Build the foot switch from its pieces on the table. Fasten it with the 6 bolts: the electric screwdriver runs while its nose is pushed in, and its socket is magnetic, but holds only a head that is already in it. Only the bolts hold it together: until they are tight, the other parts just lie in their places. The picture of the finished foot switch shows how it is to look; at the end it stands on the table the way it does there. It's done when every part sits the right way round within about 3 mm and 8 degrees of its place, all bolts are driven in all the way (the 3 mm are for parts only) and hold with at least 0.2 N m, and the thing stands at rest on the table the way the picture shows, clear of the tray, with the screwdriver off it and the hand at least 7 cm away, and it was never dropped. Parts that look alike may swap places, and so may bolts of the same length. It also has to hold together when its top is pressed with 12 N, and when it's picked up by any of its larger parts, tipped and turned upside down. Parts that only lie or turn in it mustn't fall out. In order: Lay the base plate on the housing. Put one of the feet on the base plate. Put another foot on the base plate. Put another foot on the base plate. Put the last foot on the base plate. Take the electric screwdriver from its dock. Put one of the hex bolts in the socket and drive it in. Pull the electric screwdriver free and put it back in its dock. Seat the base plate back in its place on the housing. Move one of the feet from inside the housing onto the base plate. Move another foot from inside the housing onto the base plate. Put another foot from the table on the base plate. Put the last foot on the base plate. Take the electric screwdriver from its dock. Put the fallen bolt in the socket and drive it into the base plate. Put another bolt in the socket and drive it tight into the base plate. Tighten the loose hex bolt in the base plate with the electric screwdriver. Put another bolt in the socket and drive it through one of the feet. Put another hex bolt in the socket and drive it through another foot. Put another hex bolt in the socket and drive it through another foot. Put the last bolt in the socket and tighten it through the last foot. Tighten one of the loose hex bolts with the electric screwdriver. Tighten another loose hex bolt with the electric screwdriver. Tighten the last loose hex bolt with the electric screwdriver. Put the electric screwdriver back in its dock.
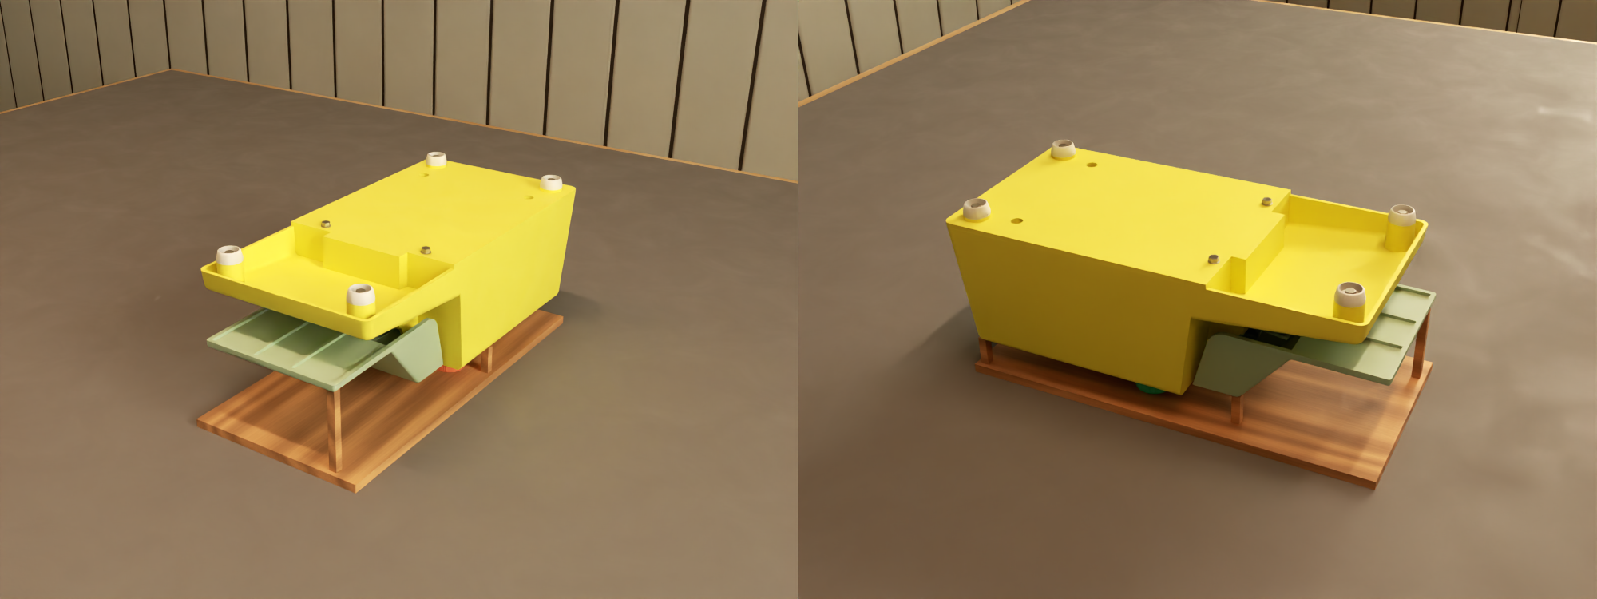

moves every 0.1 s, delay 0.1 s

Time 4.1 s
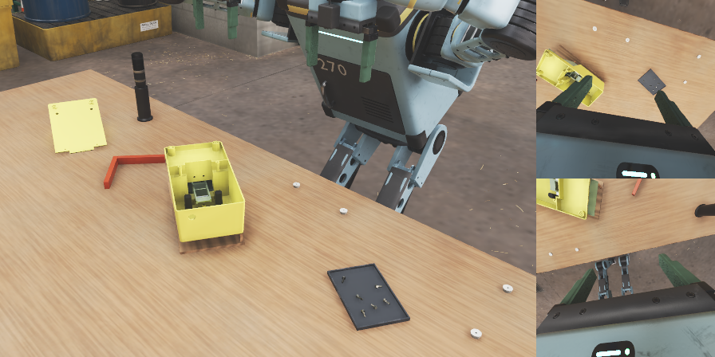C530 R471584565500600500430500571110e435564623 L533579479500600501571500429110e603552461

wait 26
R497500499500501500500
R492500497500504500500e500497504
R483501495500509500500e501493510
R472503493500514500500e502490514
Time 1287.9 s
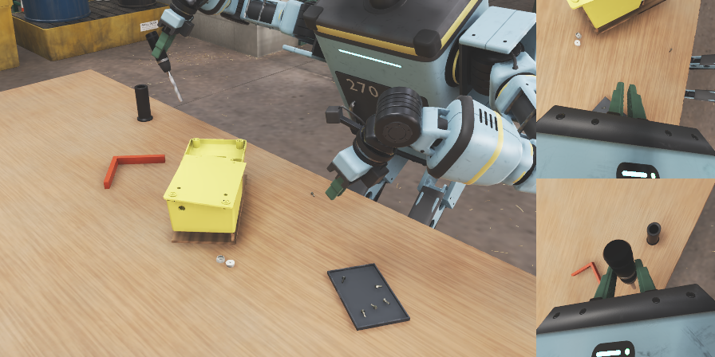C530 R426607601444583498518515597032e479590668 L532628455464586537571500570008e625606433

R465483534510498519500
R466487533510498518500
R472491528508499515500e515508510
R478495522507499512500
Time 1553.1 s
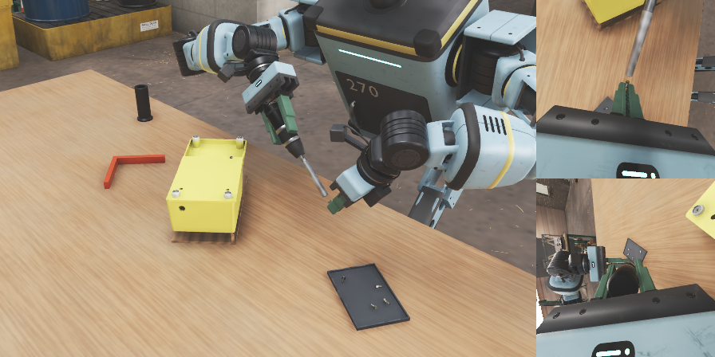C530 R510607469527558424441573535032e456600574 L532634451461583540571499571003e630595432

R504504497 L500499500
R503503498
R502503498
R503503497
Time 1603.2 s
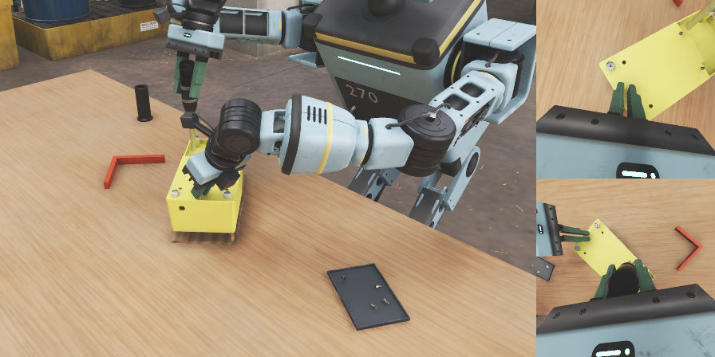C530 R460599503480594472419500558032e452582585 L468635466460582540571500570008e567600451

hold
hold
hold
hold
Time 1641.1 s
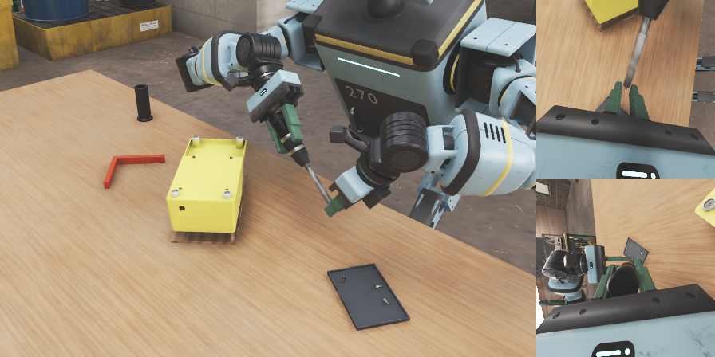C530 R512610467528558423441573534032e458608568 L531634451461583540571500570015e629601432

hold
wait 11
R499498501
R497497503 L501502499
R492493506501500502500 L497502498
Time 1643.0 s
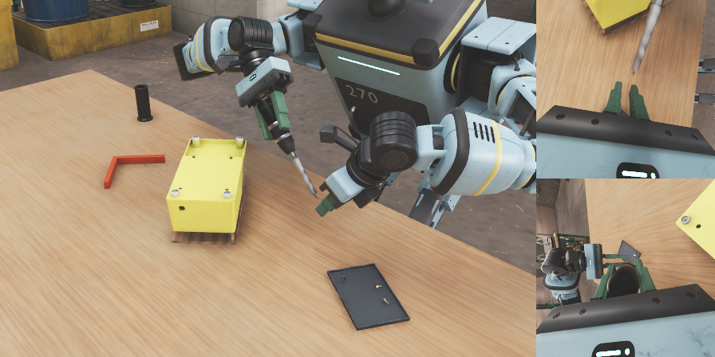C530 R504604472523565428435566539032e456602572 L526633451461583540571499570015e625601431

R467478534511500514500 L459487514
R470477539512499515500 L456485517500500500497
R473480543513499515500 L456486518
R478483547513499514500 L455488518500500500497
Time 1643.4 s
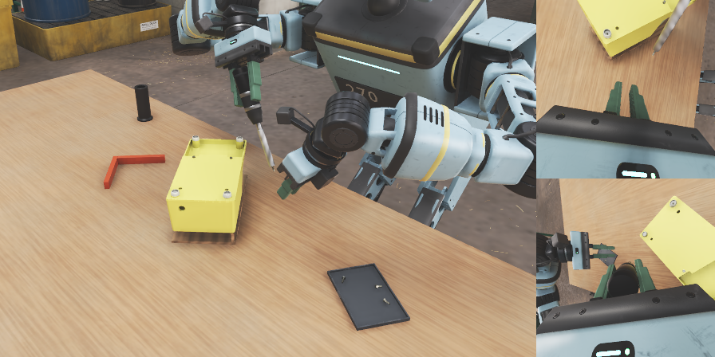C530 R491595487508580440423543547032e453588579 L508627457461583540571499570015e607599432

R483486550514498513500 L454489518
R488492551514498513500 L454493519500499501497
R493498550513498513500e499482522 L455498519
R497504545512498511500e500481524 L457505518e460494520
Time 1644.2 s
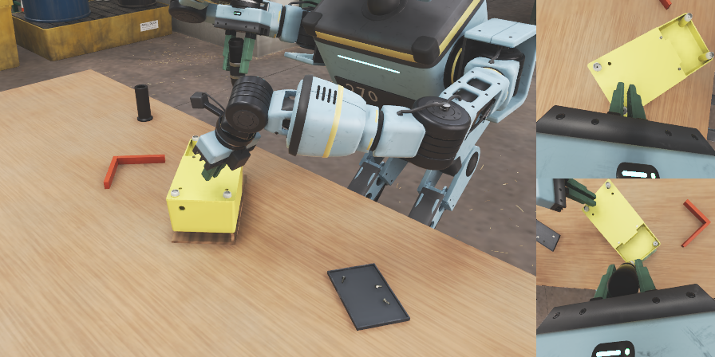C530 R484594523483593469414501552032e452571597 L472629472462583540571499570008e571594448

R501502502501499500500 L493512503
L497506501
hold
hold
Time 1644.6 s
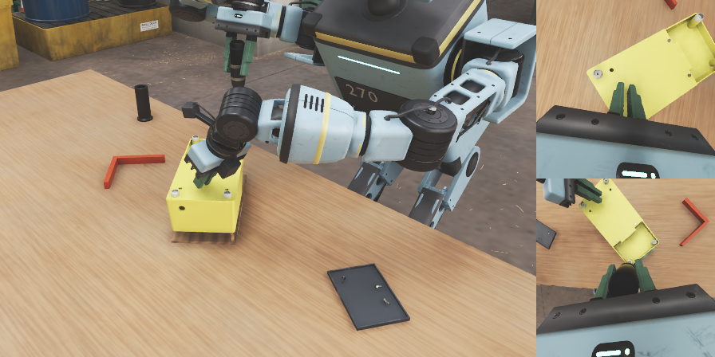C530 R484595523483594470414500551032e452571599 L469633473461583540571500570008e567597451

hold
hold
hold
hold
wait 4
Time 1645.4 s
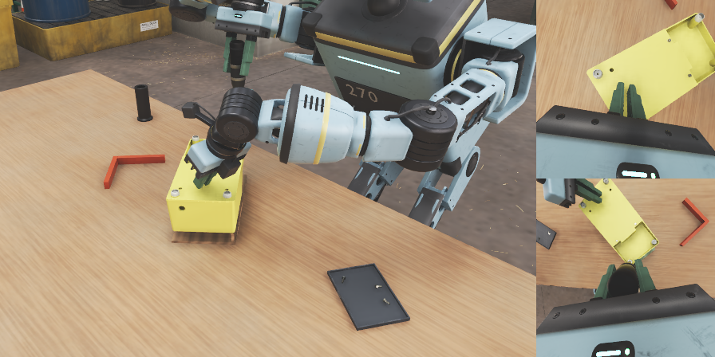C530 R484595523483594470414500551032e452571599 L469633473461583539571500570008e567597451

hold
hold
hold
hold
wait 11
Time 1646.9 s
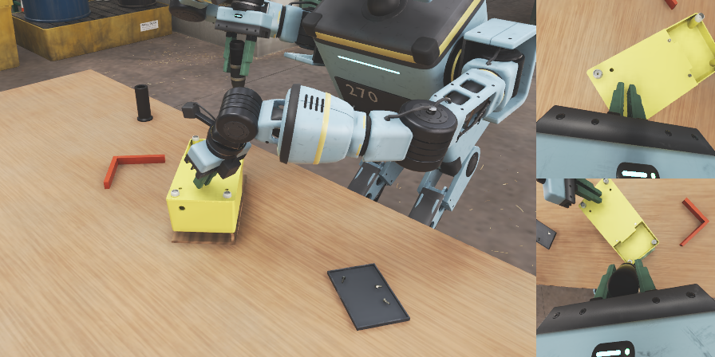C530 R484595523483594470414500551032e452571599 L469633473461583539571500570008e567597451

hold
hold
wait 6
R500502500
R500505500
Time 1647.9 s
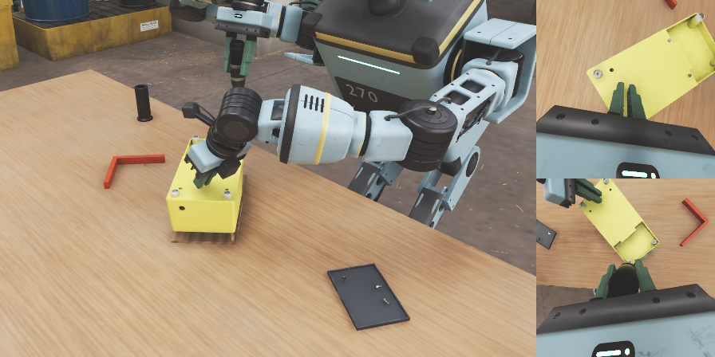C530 R484595523483594470414500551032e452571599 L469633473461583539571500570008e567597451

R500508500
R500509500
R500507500
R501505500
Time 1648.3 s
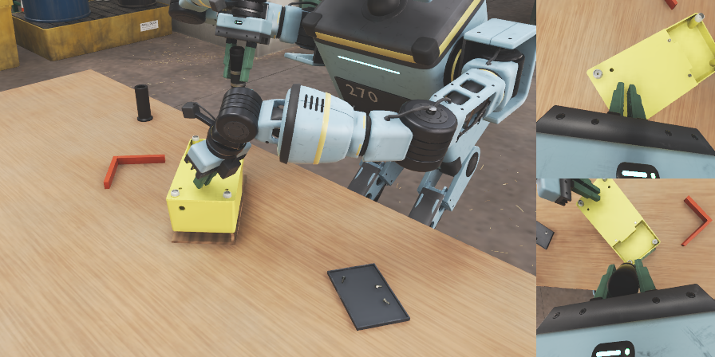C530 R484598523482594470414500551032e451573599 L469633473461583539571500570008e567597451

R501503500
R500502500
R500501500
hold
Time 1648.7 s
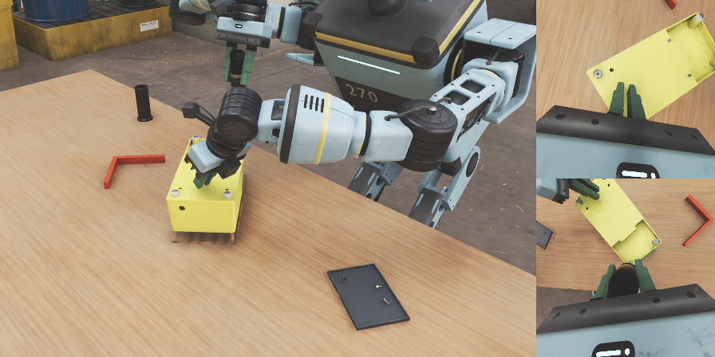C530 R484600523483594470414500551032e451574599 L469633473461583539571500570008e567597451

R500500500
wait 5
R500499501
hold
R501500501
R501501501
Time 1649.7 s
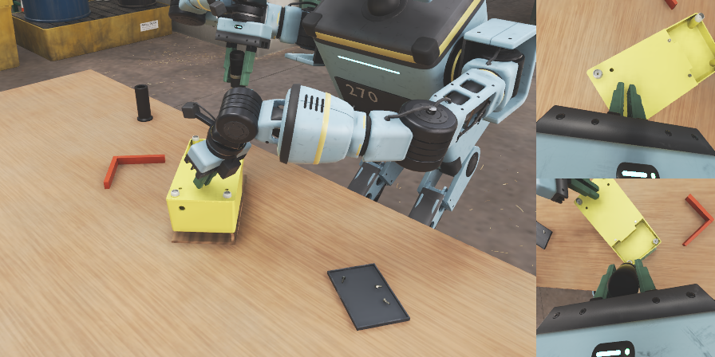C530 R484600524483594470414500551032e451574599 L469633473461583539571500570008e567597451

R500502500e501498502
hold
hold
R500500500
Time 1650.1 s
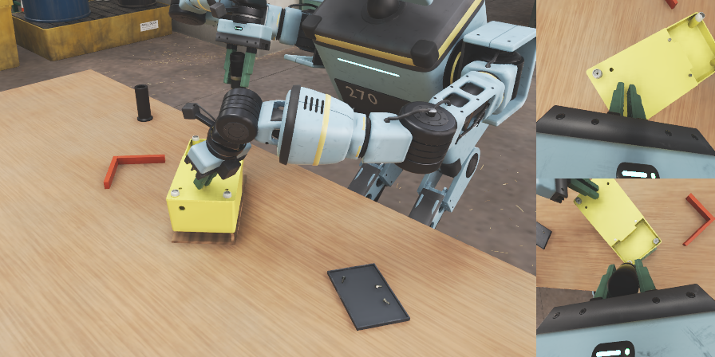C530 R484601524483594470414500551032e451574600 L469634473461583539571500570008e567598451

hold
hold
hold
R501500501
hold
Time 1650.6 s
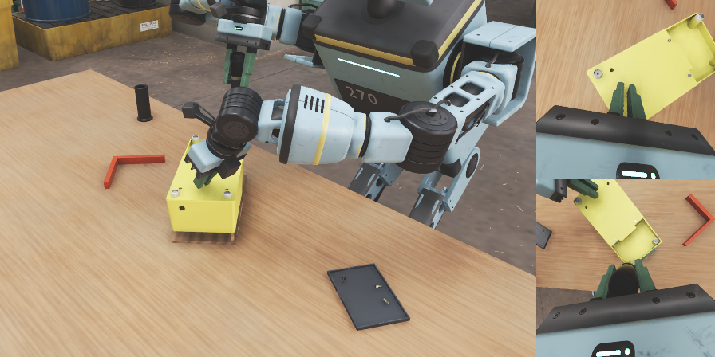C530 R484601524482594470414500551032e451574600 L469633473461583539571500570008e567597451

hold
R500500501
R499500501
R499500500
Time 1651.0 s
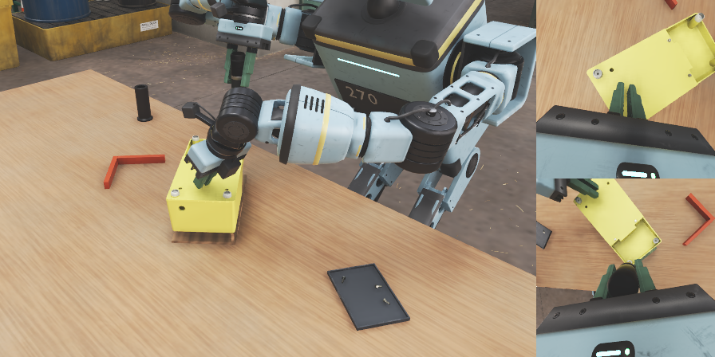C530 R484601524483594470414500551032e451574600 L469633473461583539571500570008e567597451

R499500499
R500500498
hold
R501500499
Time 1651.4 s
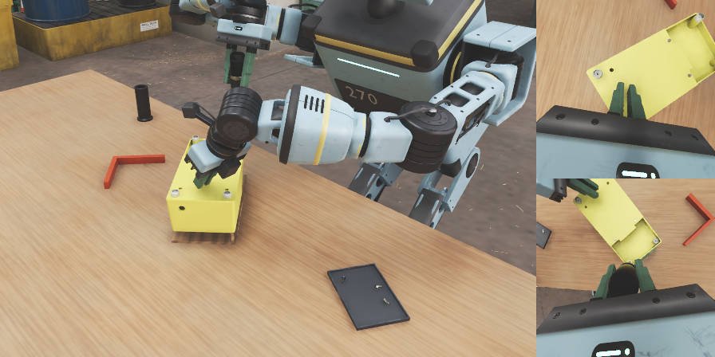C530 R484601524483594470414500551032e451574600 L469633473461583539571500570008e567597451

hold
R502500500
R502500501
R501500502
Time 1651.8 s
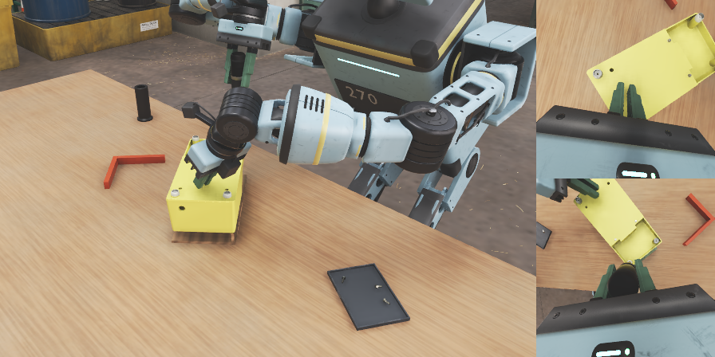C530 R485601523482594470414500551032e451573600 L469633473461583539571500570008e567597451

hold
hold
hold
hold
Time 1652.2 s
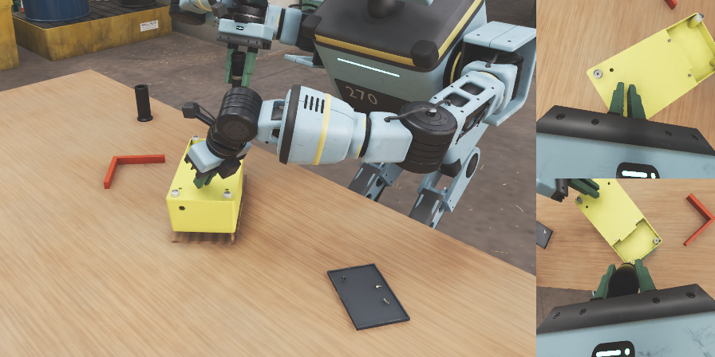C530 R485601524483593469414501551032e451574600 L469633473461583539571500570008e567597451

Re496531480
hold
R497501499
R497500499
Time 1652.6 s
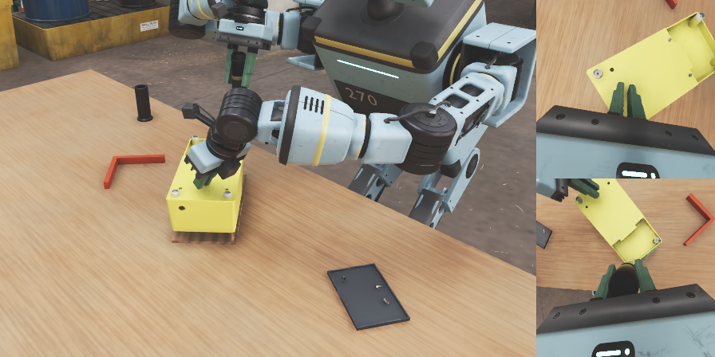C530 R485601524483594469414501551032e450582595 L469633473461583539571500570008e567598450

R498500499
R499499498
R501499498
R502499500
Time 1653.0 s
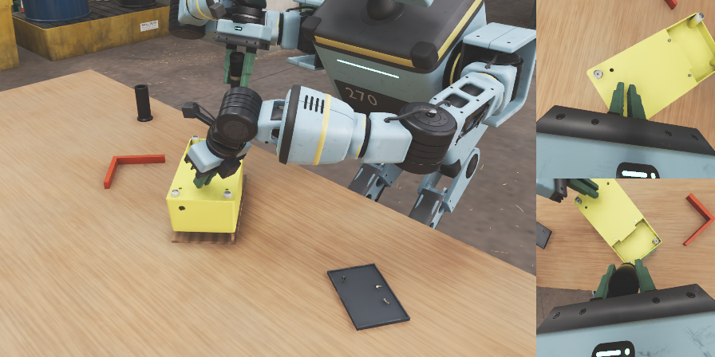C530 R484601523483594470414500551032e450582595 L469633473461583539571500570008e567598450

hold
R500500502
R500500502
R499500502
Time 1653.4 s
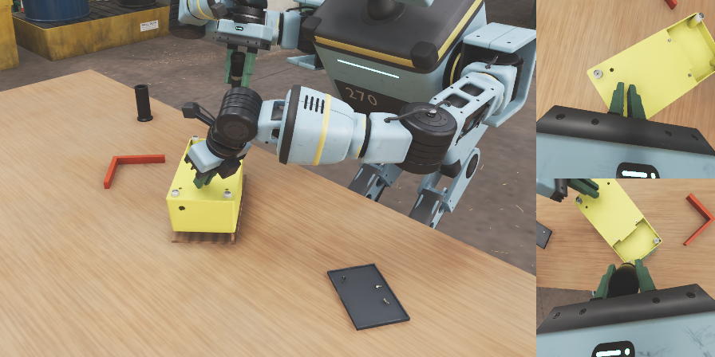C530 R485601524483594470414501551032e450582595 L469633473461583539571500570008e567598450

hold
R498500500
R498501499
hold
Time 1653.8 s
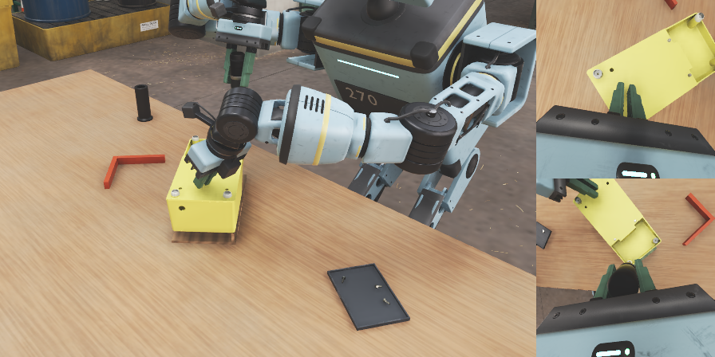C530 R484601524483594470414501551032e450582596 L469633473461583539571500570008e567598450

R499500499
hold
R500500499
hold
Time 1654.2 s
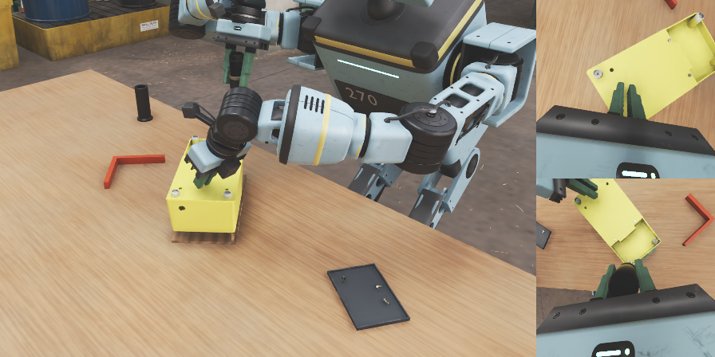C530 R484601524483594470414500551032e450582596 L469633473461583539571500570008e567598450

hold
R501500500
R502500500
R502500500
hold
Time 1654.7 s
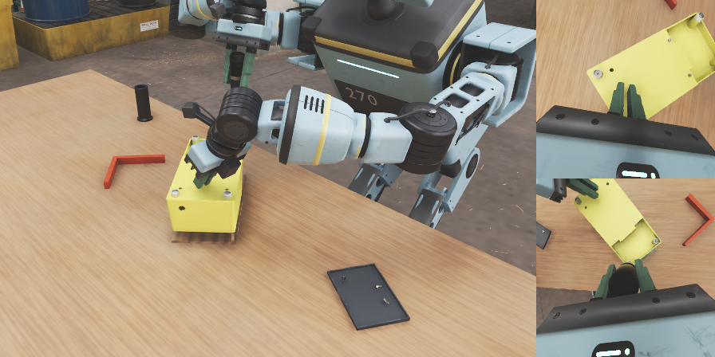C530 R484601524482594470414500551032e450582595 L469633473461583539571500570008e567598450

R501500501
R500500501
hold
R499500500
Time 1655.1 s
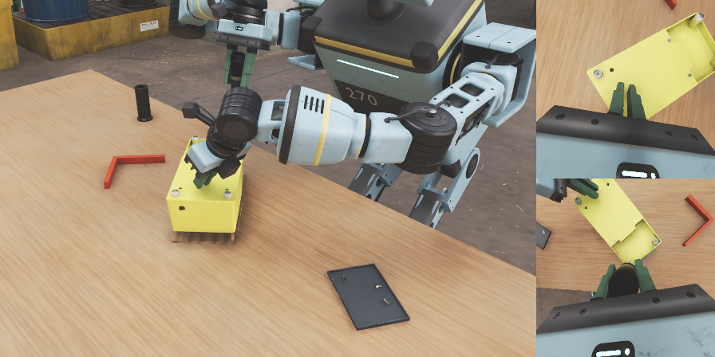C530 R484601524482593469414500551032e450582595 L469633473461583539571500570008e567598450

hold
R500500499
R501500499
hold
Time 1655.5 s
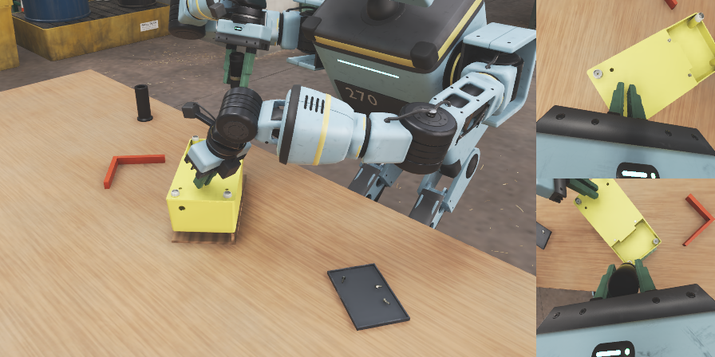C530 R484601524482594470414500551032e450582595 L469633473461583539571500570008e567598450

R502500500
R502500500
R502500500
hold
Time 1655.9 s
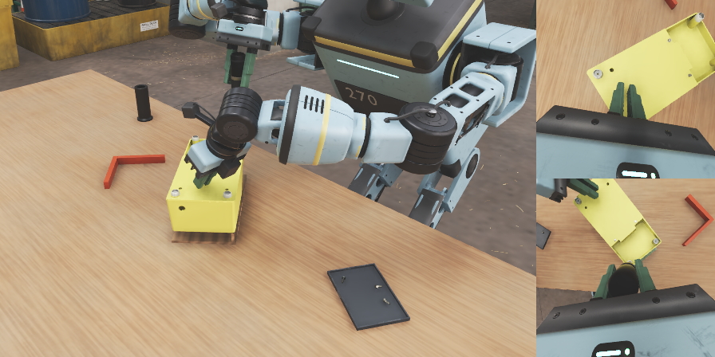C530 R484601523482594470414500551032e450581595 L469633473461583539571500570008e567598450

hold
hold
Re501536476
hold
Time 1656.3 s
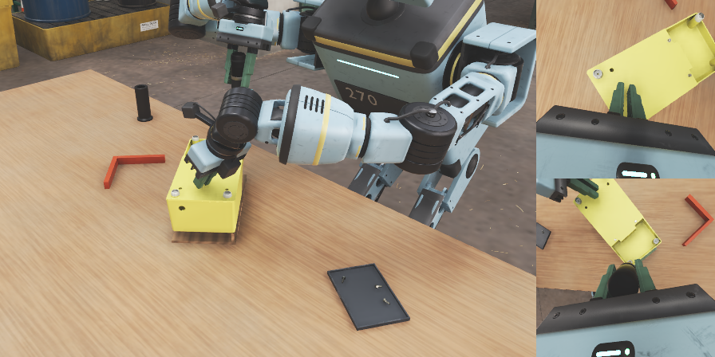C530 R484601523482594470414499551032e450581595 L469633473461583539571500570008e567598450

R498502500
R497501500500501500500
R497501501
R496500501
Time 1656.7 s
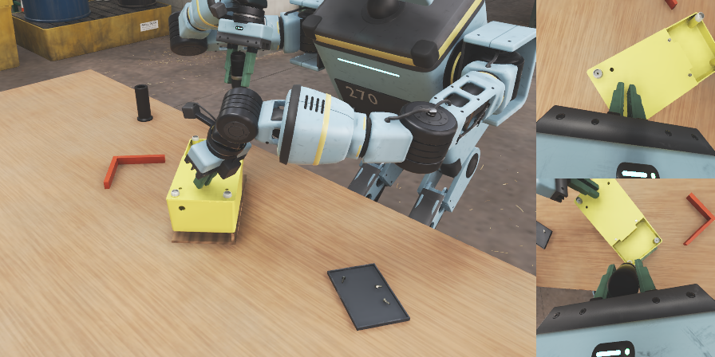C530 R485601524483594470414501551032e450591589 L469633473461583539571500570008e567598451

R496500501
R496501501
hold
hold
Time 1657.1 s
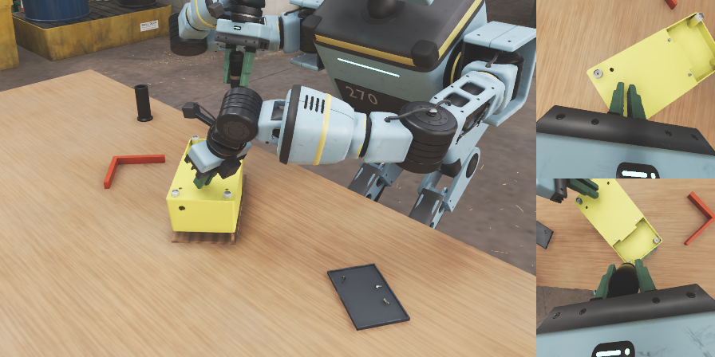C530 R484601524484594469414502551032e450591590 L469633473461583539571500570008e567597451

R497500500
hold
hold
hold
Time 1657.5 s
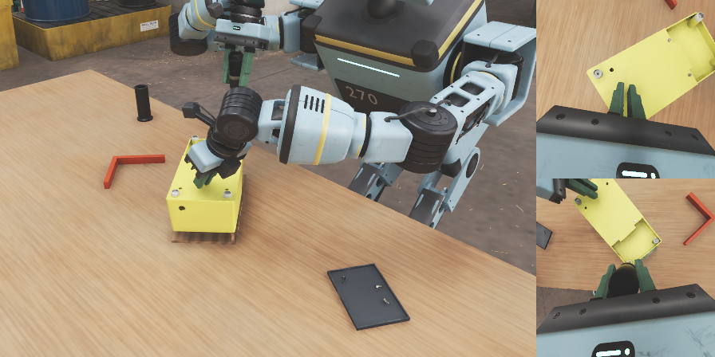C530 R483601524483594470414501552032e450591590 L469633473461583539571500570008e567597451

Re500505497
hold
hold
hold
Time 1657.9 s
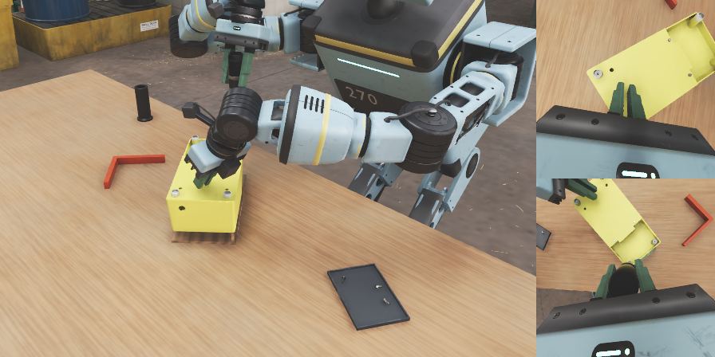C530 R483601524482594470414500551032e450592589 L469633473461583539571500570008e567598451

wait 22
R501500500
hold
R502500500
hold
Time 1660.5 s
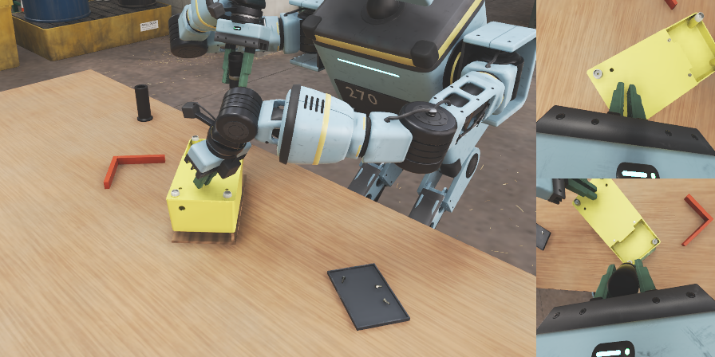C530 R483601524482594470414500552032e450592589 L469633473461583539571500570008e567598451

hold
R501501500
hold
R501500499
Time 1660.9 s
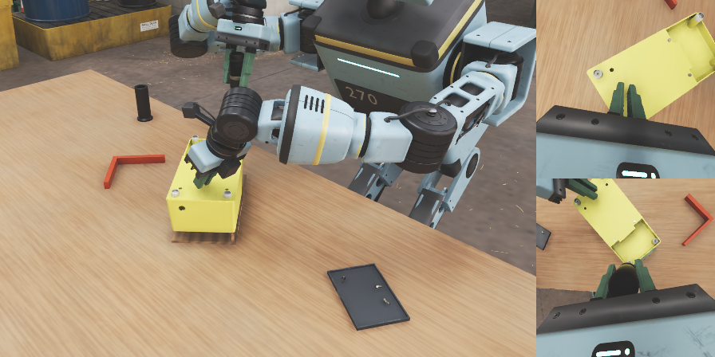C530 R484601524482594470414500552032e450592588 L469633473461583539571500570008e567598451

R501500499
hold
hold
R500500500
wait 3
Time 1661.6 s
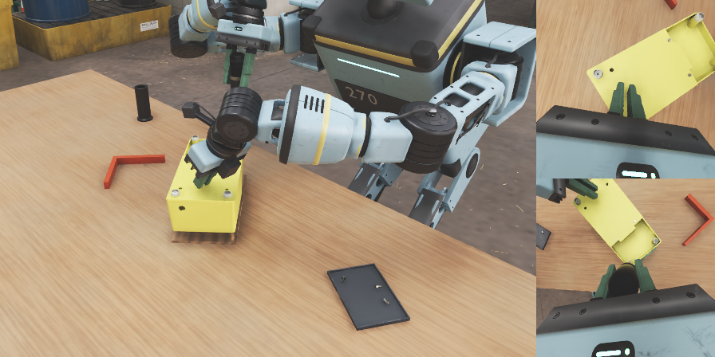C530 R484601524482594470414500552032e450592588 L469633473461583539571500570008e567598451

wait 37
R500501500 L500501500
R500503501 L500504500
R500505501 L500506500
L500506500
R500504500 L500506500
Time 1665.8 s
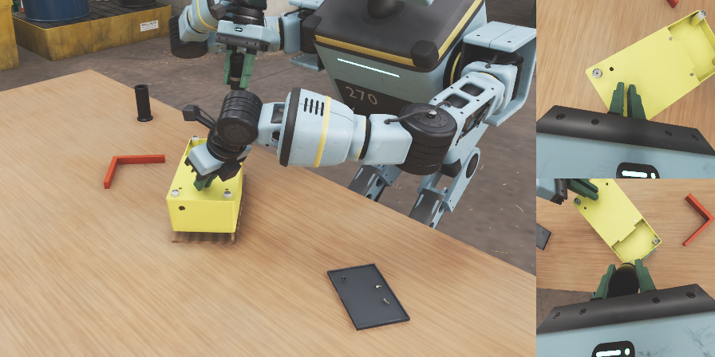C530 R484602524482593469414500552032e450592589 L469635473461583539571500570008e567598451

R500505500 L500507499
L500508499
hold
hold
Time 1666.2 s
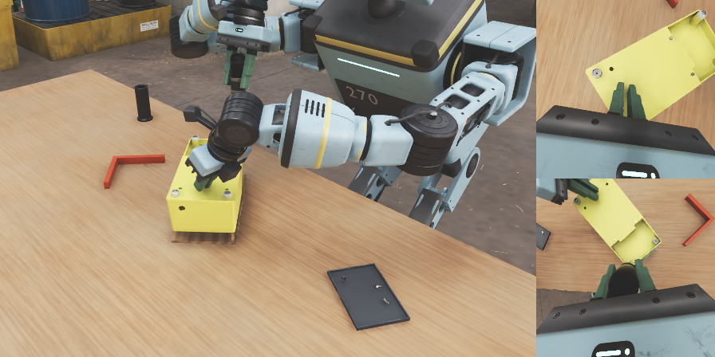C530 R484602524481593469414500552032e450592589 L469635473460583540571500570008e567599450

R499505500
hold
hold
hold
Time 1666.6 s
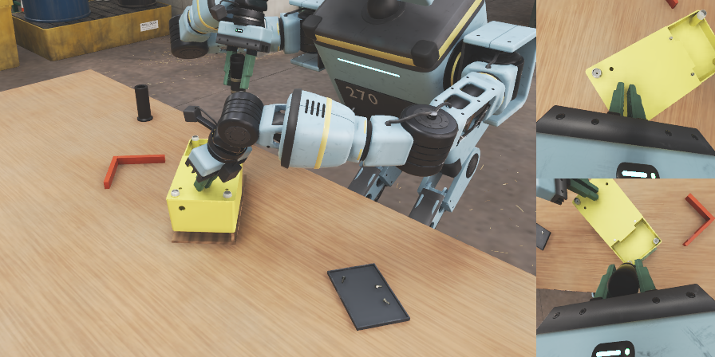C530 R484602524482593469414500552032e450593589 L469635473460583540571500570008e567599450

R499505499
hold
hold
hold
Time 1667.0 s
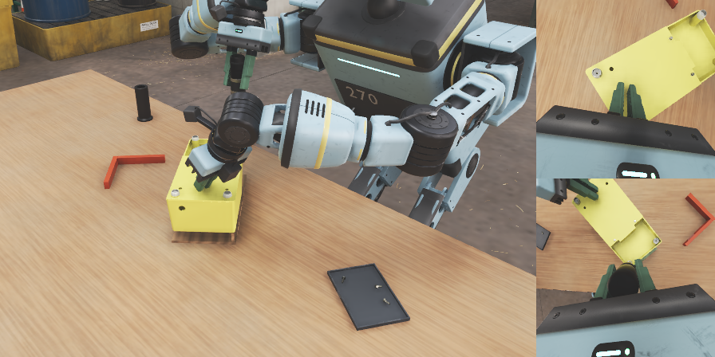C530 R484603524482593469414500552032e450593589 L469635473460583540571500570008e567599450

hold
hold
R499503500 Le498510502
R499500500
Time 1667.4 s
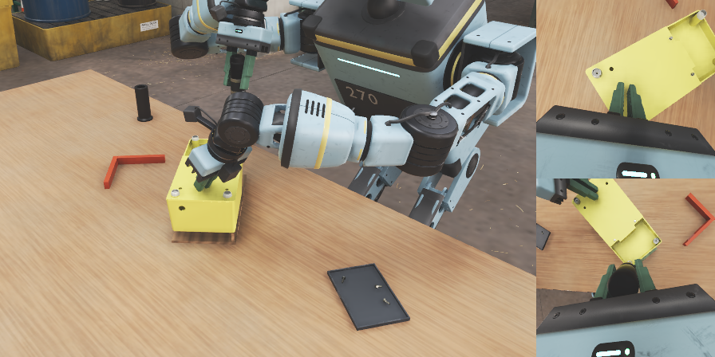C530 R484603524482593469414500552032e450593589 L469635473460583540571500570008e567599450

R499497500e500495501
R499495500e500490503
R499492500e500487503
R500487500e500484502
